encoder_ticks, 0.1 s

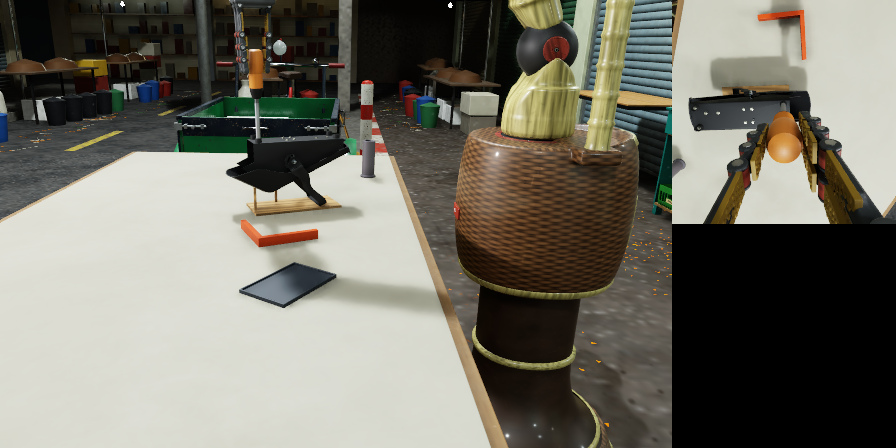R joints 0 22 15 77 1 67 66, 679 8 350, -1 1 -100, 91 41 -1, 36. Torso joints 219. Base. Camera 457 1288 400, 3 -95 -31, -100 -3 1
2045,2296,2215,2918,2057,2814,2797,36,219,0,0,2048

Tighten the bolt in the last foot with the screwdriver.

2043,2293,2219,2924,2049,2805,2802,20,219,0,0,2048
